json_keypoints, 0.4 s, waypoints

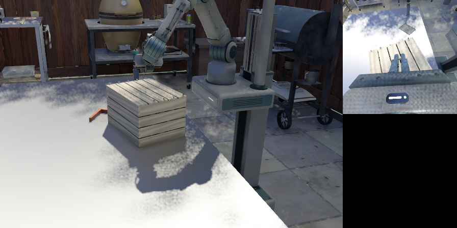R 502 122 276, 0 -81 -59, -100 1 -2, 6. Base. Camera 855 1555 662, -30 -88 -37, -95 31 2
{"arm": {"points": [501.8, 218.5, 346.7, 515.3, 121.6, 275.9, 489.1, 121.9, 275.5]}, "base": [0.0, 0.0, 0.000]}

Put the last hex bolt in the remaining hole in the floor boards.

{"arm": {"points": [510.1, 366.0, 299.5, 555.1, 262.4, 257.9, 536.2, 256.1, 258.0]}}
